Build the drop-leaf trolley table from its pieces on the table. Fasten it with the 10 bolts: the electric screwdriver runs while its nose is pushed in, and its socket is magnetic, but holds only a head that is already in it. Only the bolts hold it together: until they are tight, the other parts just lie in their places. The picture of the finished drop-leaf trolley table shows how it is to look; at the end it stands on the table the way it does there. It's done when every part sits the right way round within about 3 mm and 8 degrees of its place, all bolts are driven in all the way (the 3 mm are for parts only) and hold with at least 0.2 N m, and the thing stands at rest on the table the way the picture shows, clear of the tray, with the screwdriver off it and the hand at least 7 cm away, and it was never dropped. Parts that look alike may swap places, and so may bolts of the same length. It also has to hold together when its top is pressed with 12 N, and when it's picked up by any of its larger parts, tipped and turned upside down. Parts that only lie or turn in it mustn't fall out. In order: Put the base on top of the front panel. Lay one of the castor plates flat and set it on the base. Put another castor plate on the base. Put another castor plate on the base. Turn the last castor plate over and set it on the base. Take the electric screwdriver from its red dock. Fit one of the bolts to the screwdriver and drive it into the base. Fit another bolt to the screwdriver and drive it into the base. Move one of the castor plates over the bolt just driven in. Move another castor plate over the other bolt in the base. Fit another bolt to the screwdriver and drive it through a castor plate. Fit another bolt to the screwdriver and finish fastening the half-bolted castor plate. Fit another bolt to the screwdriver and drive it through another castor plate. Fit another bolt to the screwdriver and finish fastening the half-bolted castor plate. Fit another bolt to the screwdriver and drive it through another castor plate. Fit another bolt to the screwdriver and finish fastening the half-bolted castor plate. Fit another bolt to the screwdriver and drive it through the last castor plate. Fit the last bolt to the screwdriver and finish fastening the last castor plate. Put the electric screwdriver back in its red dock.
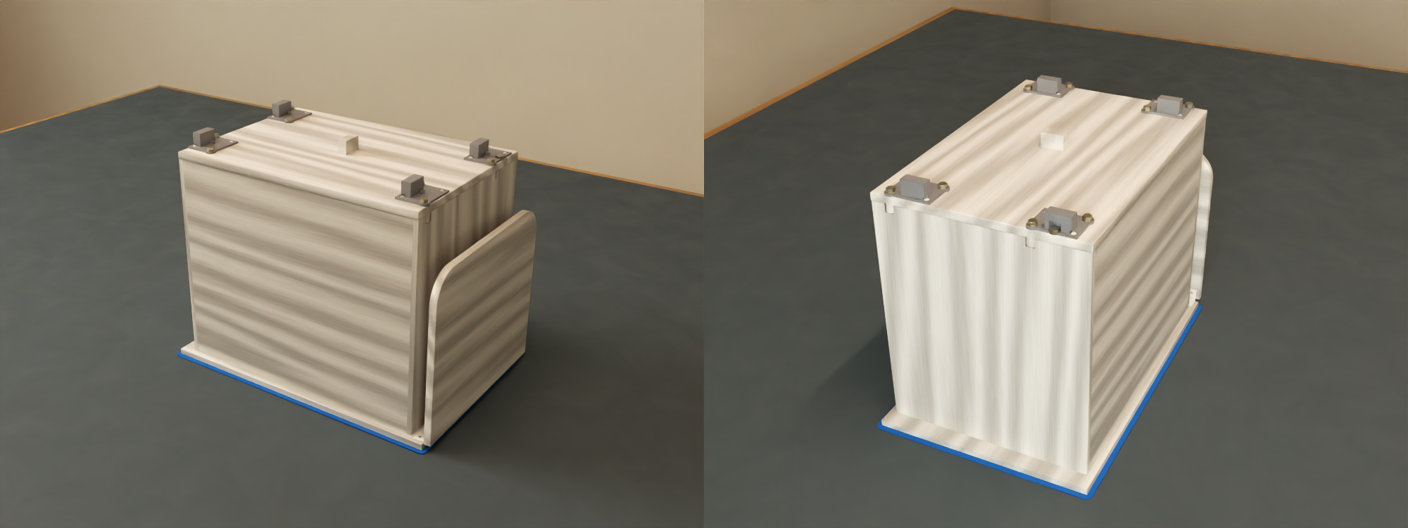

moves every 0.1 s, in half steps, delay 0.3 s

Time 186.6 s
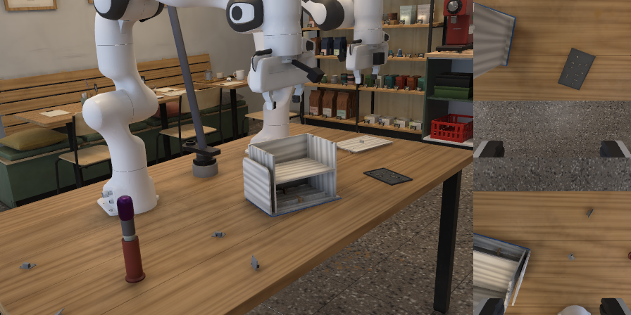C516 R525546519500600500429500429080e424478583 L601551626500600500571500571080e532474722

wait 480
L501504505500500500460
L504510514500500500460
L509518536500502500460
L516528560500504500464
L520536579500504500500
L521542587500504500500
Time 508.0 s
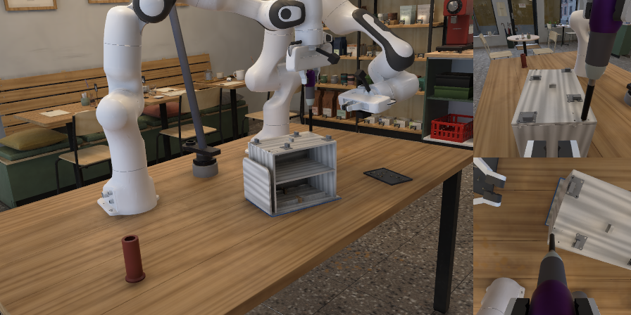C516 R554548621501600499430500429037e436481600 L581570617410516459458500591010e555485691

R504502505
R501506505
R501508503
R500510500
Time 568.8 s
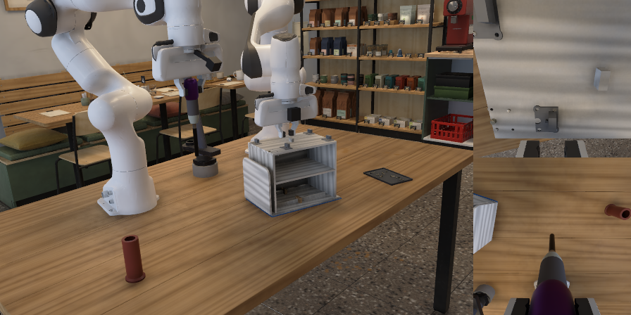C516 R468538533500600500430500429037e368483601 L531582580500600500589500545020e532482689

hold
hold
hold
L500500500500500500480
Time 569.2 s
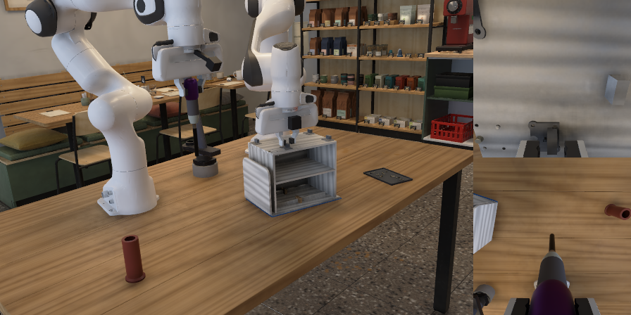C516 R468538533500600500430500429037e368483601 L531588580500600500589500545020e532483686

hold
hold
hold
hold
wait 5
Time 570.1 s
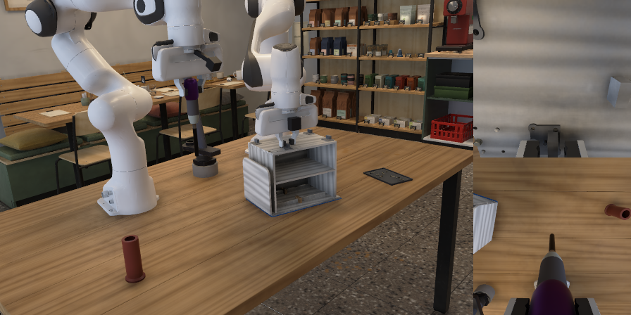C516 R468538533500600500430500429037e368483601 L531589580500600500589500545016e532483686

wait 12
L500494500
L500486500
L491480495
L478478490
L464482483
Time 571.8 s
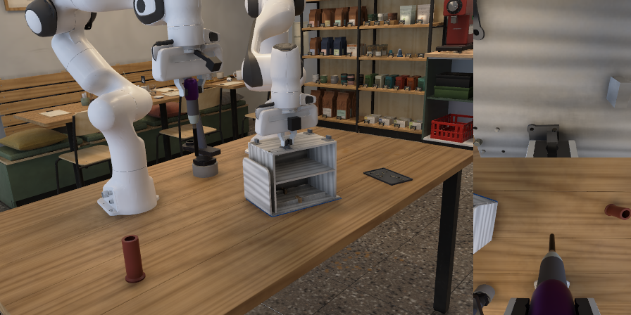C516 R468538533500600500430500429037e368483601 L531588580500600500589500545007e532483686

L453492477
L459500478
L471500485
L488500493
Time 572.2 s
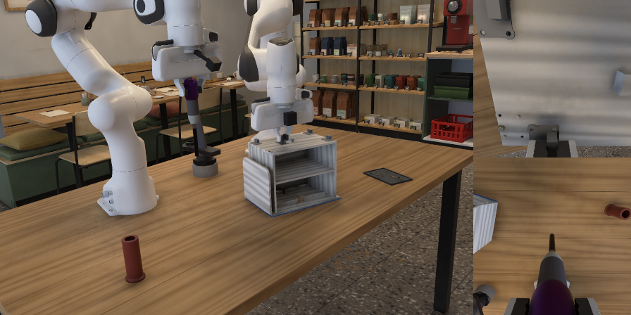C516 R468538533500600500430500429037e368483601 L527584578500600500589500545007e531483687

L495500497
hold
hold
hold
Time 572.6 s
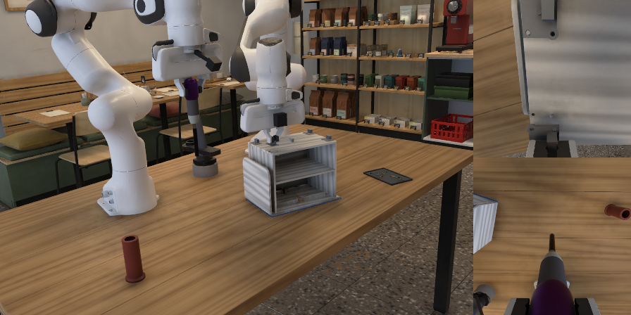C516 R468538533500600500430500429037e368483601 L520584575500600501589500545007e530484684

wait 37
L500508500501502498500
L498518499
L498522499501502498500e491506488
L500518500
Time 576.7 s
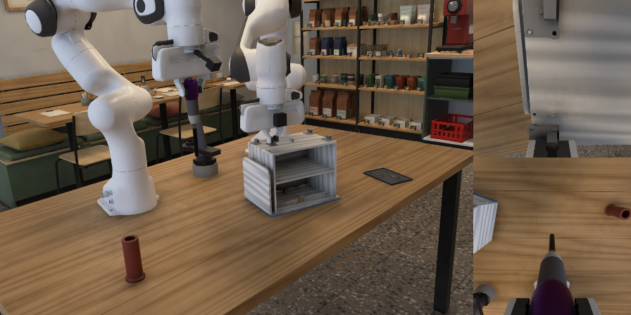C516 R468538533500600500430500429037e368483601 L520584575500600500589500545007e530484684

L500512500
L501508498
hold
L500504500
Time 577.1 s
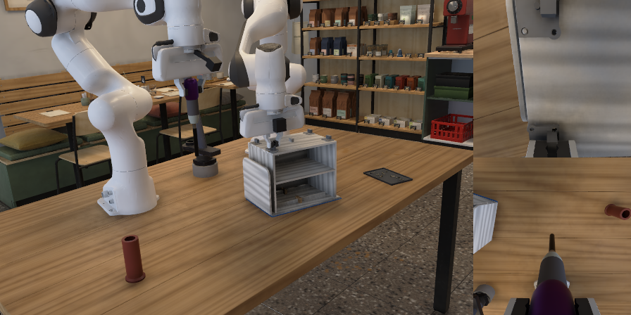C516 R468538533500600500430500429037e368483601 L520588575501600501590499544007e529486682

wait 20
L500504500500500500514
L500504500500500500511
hold
hold
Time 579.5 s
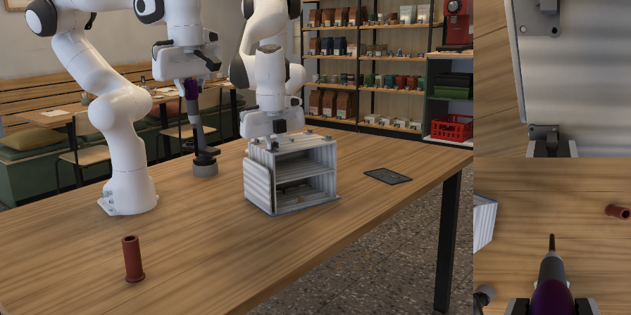C516 R468538533500600500430500429037e368483601 L520589574501600501590499544007e529486681

hold
L499490502
L501476503
L509462505
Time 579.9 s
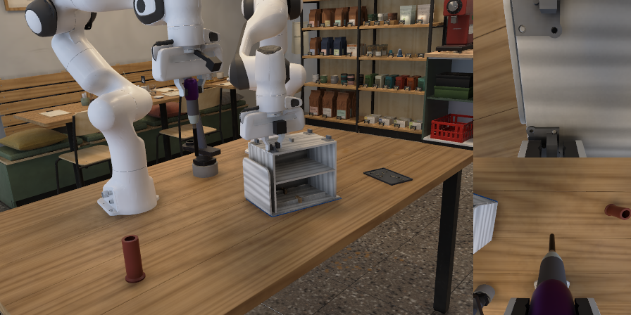C516 R468538533500600500430500429037e368483601 L520589574501600501590499544018e529486681

L523458509500502500491
L542466523
L562478537
L580488550502502501500
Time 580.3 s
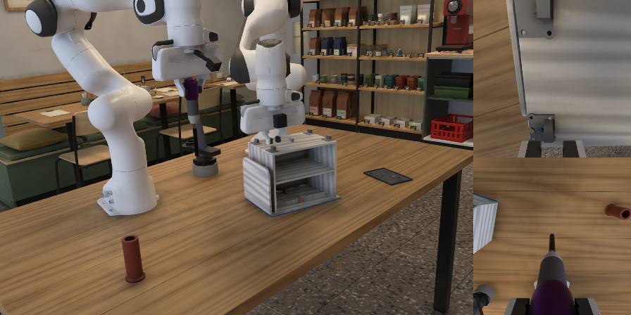C516 R468538533500600500430500429037e368483601 L521584575501600501590499544018e529485684

L589492557
L594492560500502500500
L595492563500502500500
L594496560500504500500
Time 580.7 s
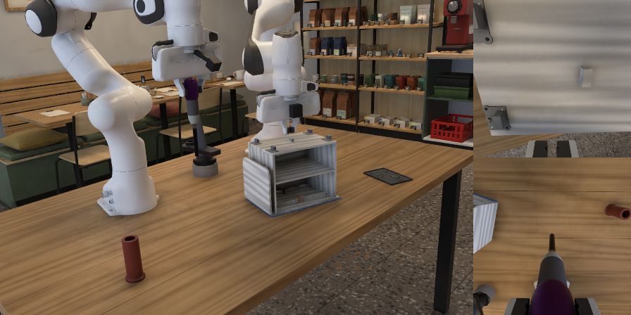C516 R468538533500600500430500429037e368483601 L535579583501600501591499542008e532481691

L596504557
L595514556
L594520558501502498500
L590526560
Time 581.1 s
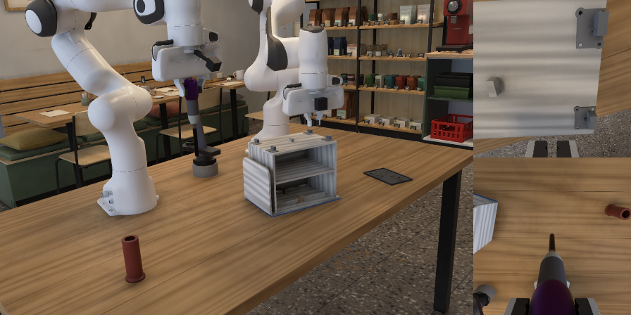C516 R468538533500600500430500429037e368483601 L555578596500600500592500539008e535477702

L587530561500502500500
L587538558500502500500
L586546555500502500500
L582556551
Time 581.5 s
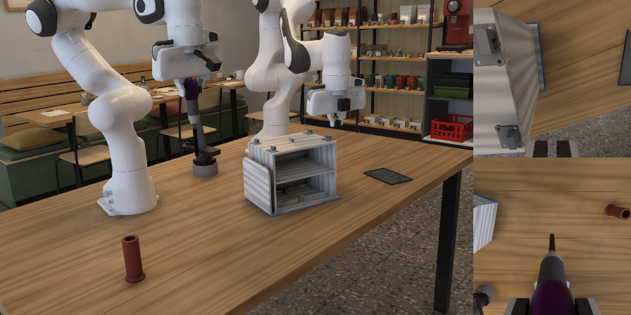C516 R468538533500600500430500429037e368483601 L575583608501600500592499538008e538476707

L576560547500502500500
L571566549
L571566549501502498500
L570568546
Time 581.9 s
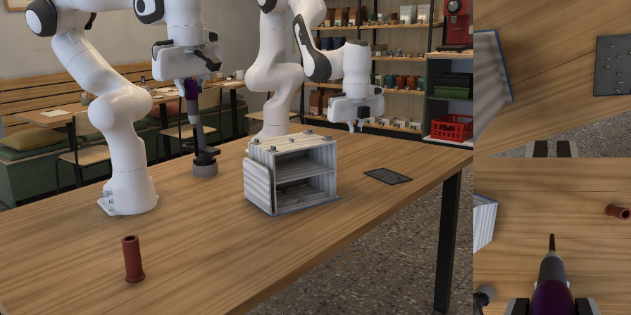C516 R468538533500600500430500429037e368483601 L593593620500600500593500536008e542477706

L570572543498502499500
L570576543498502499500
L570576543e543536447
L557578534
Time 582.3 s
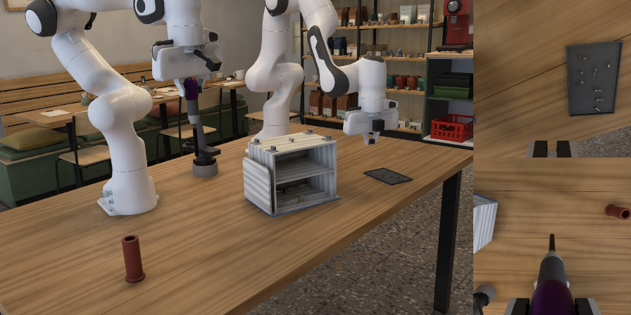C516 R468538533500600500430500429037e368483601 L608607630500600501594500534008e548480698

L541580524
L521568512
L509548505
L501522498
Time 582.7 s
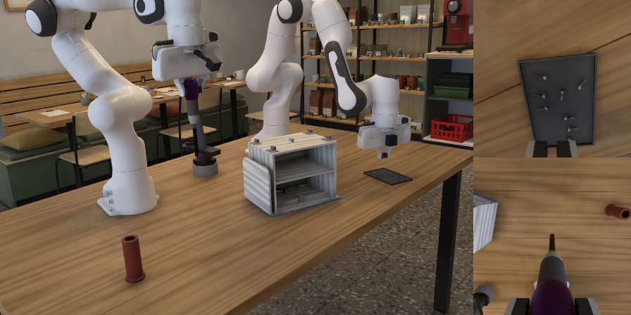C516 R468538533500600500430500429037e368483601 L621624638499600500594501534008e558488687

L498508499
L498500499500502500500
hold
L500500500500500500500
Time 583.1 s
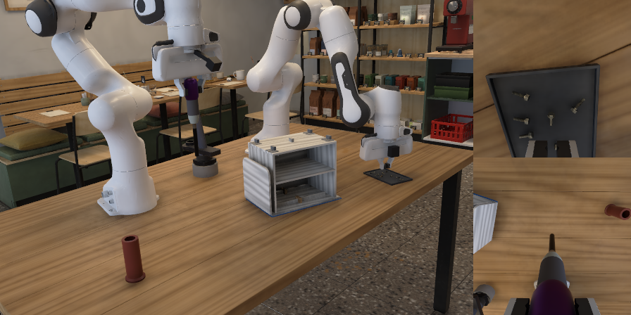C516 R468538533500600500430500429037e368483601 L623632639500600500594500534008e563494681

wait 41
L500502500
L498512499
L498520499
L499526502
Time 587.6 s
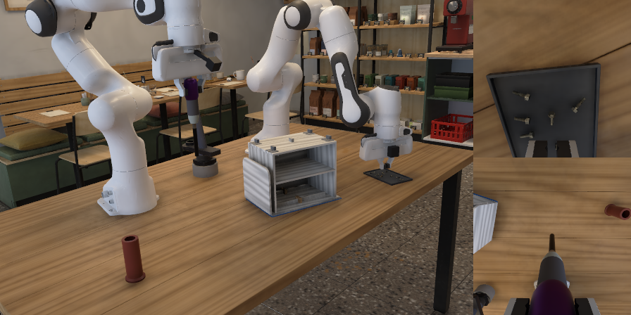C516 R468538533500600500430500429037e368483601 L623632639500600500594500533008e563494681

L502524501
L500518500500498500500
L501508498
L502502501
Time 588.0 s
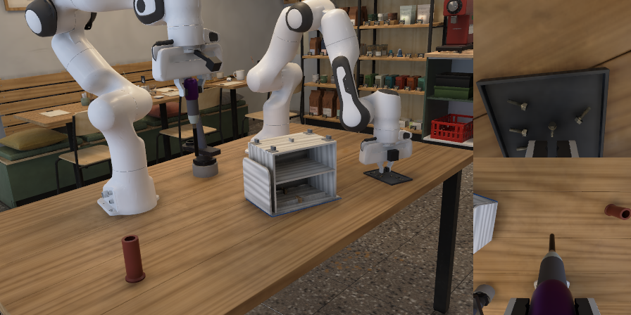C516 R468538533500600500430500429037e368483601 L623636639500600500594500533008e565496679

hold
hold
L500500500500500500492
hold
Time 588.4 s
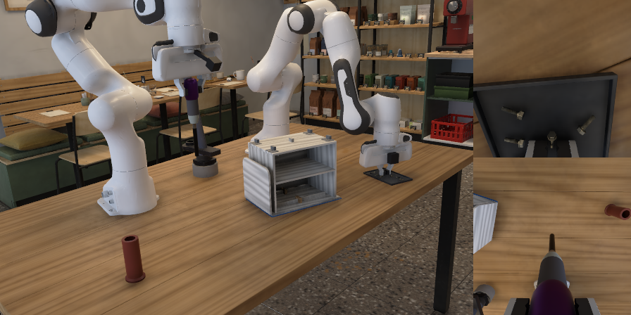C516 R468538533500600500430500429037e368483601 L623638639500600500594500534008e566497678

hold
hold
hold
hold
hold
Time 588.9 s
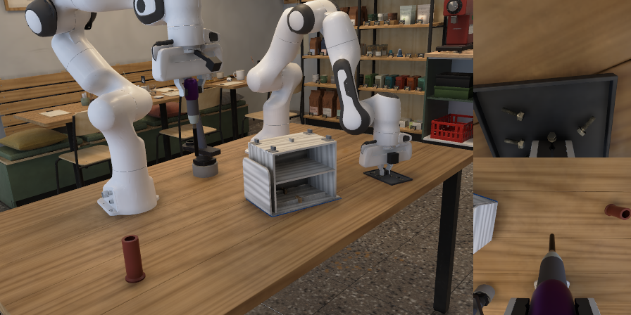C516 R468538533500600500430500429037e368483601 L623638639500600500594500534002e566497678

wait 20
R502496504 L501494498
R508494510500496500500 L501484498
R520490521500492500500e499500490 L501466498
R537486540500488500500 L498446499499498502500
R554482555500484500500 L491426495496492507500
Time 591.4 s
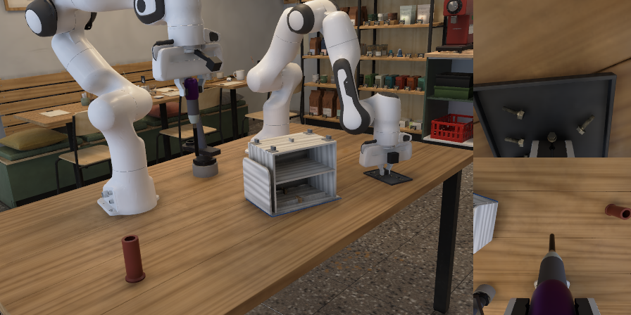C516 R468538533500600500430500429037e368483601 L623638639500600500594500534002e566497678

R567480563500480500500 L475416487494480518500
R572480566500478500500 L454416475493468528500
R571476568500478500500 L432426467492456537500
R570474567500478500500 L417434460491450546500
